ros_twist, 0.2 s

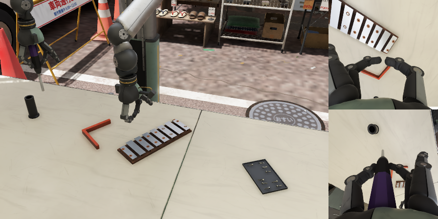R 573 -170 277, 1 1 -100, -86 51 0, 22, tips 0 -22 144, 23 84 143, 0 18 145, -23 78 145. L 659 271 159, 0 6 -100, 99 -12 -1, 6, tips 0 12 129, 23 -102 129, 0 -11 131, -23 -101 131. Base. Camera 1500 641 808, -80 -24 -56, -29 96 1

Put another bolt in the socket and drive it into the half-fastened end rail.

right_twist: {linear: {x: 0.003, y: 0.168, z: 0.133}, angular: {x: -0.05, y: -0.01, z: -0.03}}
right_gripper: {position: 0.007}
right_thumb: {thumb_x: 0.000, thumb_y: 0.000, thumb_z: 0.000}
right_index: {index_x: 0.000, index_y: 0.000, index_z: 0.000}
right_middle: {middle_x: 0.000, middle_y: 0.000, middle_z: 0.000}
right_ring: {ring_x: 0.000, ring_y: 0.000, ring_z: 0.000}
left_twist: {linear: {x: 0.000, y: 0.000, z: 0.000}, angular: {x: 0.00, y: 0.00, z: 0.00}}
left_gripper: {position: 0.006}
left_thumb: {thumb_x: 0.000, thumb_y: 0.000, thumb_z: 0.000}
left_index: {index_x: 0.000, index_y: 0.000, index_z: 0.000}
left_middle: {middle_x: 0.000, middle_y: 0.000, middle_z: 0.000}
left_ring: {ring_x: 0.000, ring_y: 0.000, ring_z: 0.000}
cmd_vel: {linear: {x: 0.000, y: 0.000}, angular: {z: 0.00}}
